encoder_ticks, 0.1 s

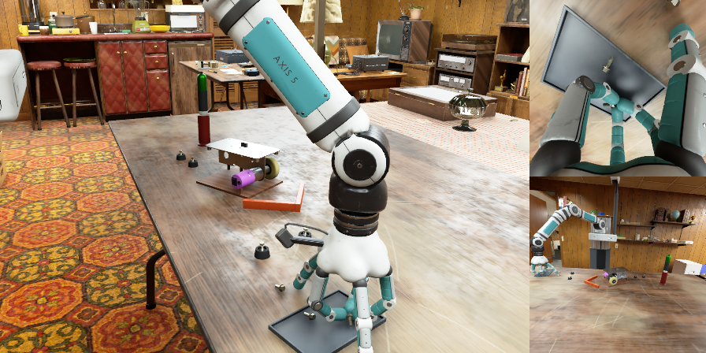R joints 37 71 68 0 41 -35, 571 -389 7, 0 1 -100, 100 -5 0, 4, tips 0 -11 132, 99 -32 140, 4 5 131, -8 10 132, -100 -33 139. Torso joints 755. Base. Camera 230 -858 437, 38 86 -35, 92 -40 0
2474,2858,2820,2053,2517,1648,4,0,-11,132,99,-32,140,4,5,131,-8,10,132,-100,-33,139,755,0,0,2048

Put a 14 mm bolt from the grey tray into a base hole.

2473,2855,2822,2053,2517,1649,3,0,-10,131,99,-32,140,4,5,131,-7,9,131,-100,-32,139,755,0,0,2048
